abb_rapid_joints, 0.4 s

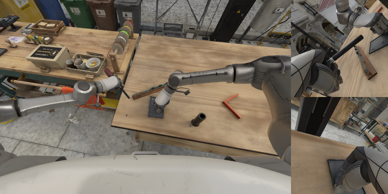R joints 62 46 -90 107 105 -51 -75, 449 -98 7, 0 0 -100, -68 73 1, 0, tips 19 44 122, 20 56 123, 7 47 74, -11 44 65. L joints 34 63 -73 106 -46 -7 89, 561 152 92, 44 -24 -87, -41 81 -42, 0, tips 24 -69 112, 22 -45 69, 6 -43 69, -11 -41 63. Torso joints 758. Base. Head 0 58. Camera 125 1 682, 53 0 -85, 0 -100 0
T_ROB_R: MoveAbsJ [62.1,45.8,-90.0,107.4,104.6,-50.7,-74.6], vmax, fine, tool0;
T_ROB_R: g_MoveTo 0.0;
T_ROB_R: Set_thumb [18.6,44.5,122.4];
T_ROB_R: Set_index [19.6,56.2,123.3];
T_ROB_R: Set_middle [7.0,47.0,73.7];
T_ROB_R: Set_ring [-10.7,43.8,65.2];
T_ROB_L: MoveAbsJ [33.9,62.9,-72.5,106.1,-46.1,-6.7,89.1], vmax, fine, tool0;
T_ROB_L: g_MoveTo 0.0;
T_ROB_L: Set_thumb [23.5,-68.7,112.3];
T_ROB_L: Set_index [22.1,-45.0,68.7];
T_ROB_L: Set_middle [6.2,-43.3,68.9];
T_ROB_L: Set_ring [-11.0,-40.6,63.5];
Set_torso [758.2];
Set_base [0.0,0.0,0.0];
Set_head [0.0,58.1];

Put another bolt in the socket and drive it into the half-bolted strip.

T_ROB_R: MoveAbsJ [62.6,46.4,-89.6,108.4,104.7,-51.0,-73.9], vmax, fine, tool0;
T_ROB_R: Set_thumb [19.6,50.5,119.5];
T_ROB_R: Set_index [20.5,51.9,120.9];
T_ROB_R: Set_middle [7.0,47.1,68.8];
T_ROB_R: Set_ring [-10.7,45.3,61.2];
T_ROB_L: MoveAbsJ [34.2,63.1,-73.0,106.3,-46.0,-6.9,89.1], vmax, fine, tool0;
T_ROB_L: Set_thumb [24.4,-70.9,110.8];
T_ROB_L: Set_index [22.3,-44.2,68.4];
T_ROB_L: Set_middle [5.2,-48.3,67.9];
T_ROB_L: Set_ring [-11.0,-42.6,60.4];
Set_base [0.0,0.1,0.0];
